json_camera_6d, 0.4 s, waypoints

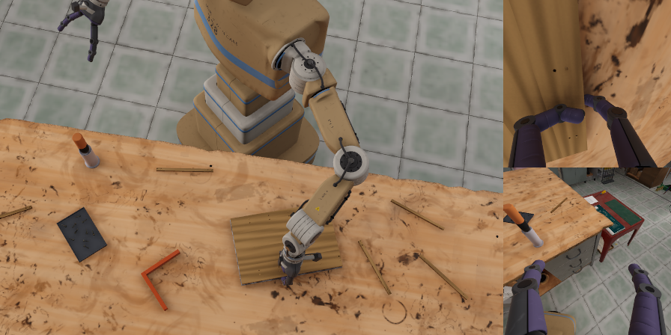R -540 -386 1765, -55 72 43, -69 -68 25, 126, tips 0 -74 146, 0 74 147. L 98 332 1722, -12 59 80, 18 80 -57, 0, tips 0 0 146, 0 -11 109. Base. Camera 1742, 2 -37 -93
{"right": {"position": [-0.540, -0.386, 1.765], "rotation": [-0.468, 0.159, -0.870, -0.692, -0.677, 0.249], "gripper": 0.126, "thumb": [0.000, -0.074, 0.146], "index": [0.000, 0.074, 0.147]}, "left": {"position": [0.098, 0.332, 1.722], "rotation": [0.976, -0.078, 0.204, 0.184, 0.801, -0.569], "gripper": 0.000, "thumb": [0.000, 0.000, 0.146], "index": [0.000, -0.011, 0.109]}, "base": [0.000, 0.000, 0.000]}

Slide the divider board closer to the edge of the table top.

{"right": {"position": [-0.540, -0.387, 1.765], "rotation": [-0.468, 0.158, -0.869, -0.693, -0.677, 0.250], "gripper": 0.126, "thumb": [0.000, -0.074, 0.146], "index": [0.000, 0.074, 0.147]}, "left": {"position": [0.086, 0.316, 1.726], "rotation": [0.981, -0.056, 0.184, 0.153, 0.805, -0.573], "gripper": 0.000, "thumb": [0.000, -0.005, 0.143], "index": [0.000, -0.011, 0.108]}, "base": [0.000, 0.000, 0.000]}
